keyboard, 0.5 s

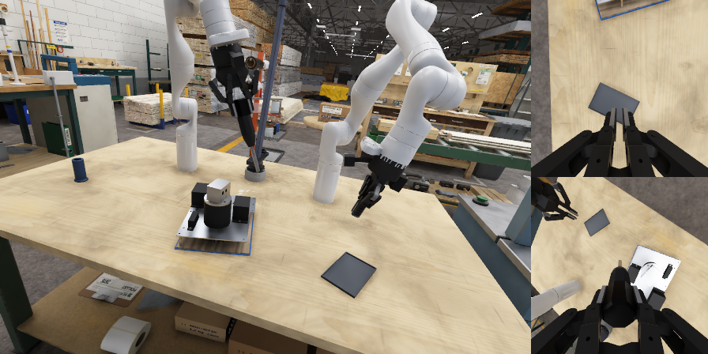R -52 105 697, 34 94 -9, -89 30 -35, 34. L 273 306 586, -26 96 7, 28 1 96, 8. Camera 501, 4 39 92, 99 -10 0

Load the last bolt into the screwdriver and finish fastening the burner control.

R> a94 r2 w43 i5 e4 j10 x10 L> d36 r38 s10 k3 l12
